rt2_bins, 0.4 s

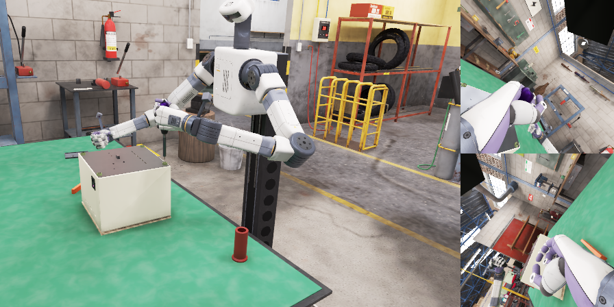R 597 -127 195, -43 86 29, 89 45 -2, 0, tips 18 37 107, 18 58 108, 6 43 74, -10 40 66, -22 39 59. L 484 237 390, 0 -100 8, -99 -1 -14, 0, tips 35 -64 102, 20 -38 67, 5 -37 67, -9 -33 63, -22 -31 60. Base. Camera 851 1444 655, -45 -83 -32, -89 46 5

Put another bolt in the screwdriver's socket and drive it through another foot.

0 128 128 128 128 128 128 255 128 128 128 128 128 128 128 128 128 128 128 128 128 128 128 128 128 127 128 128 128 255 128 128 128 128 127 129 128 128 128 128 128 128 127 128 129 128 128 128
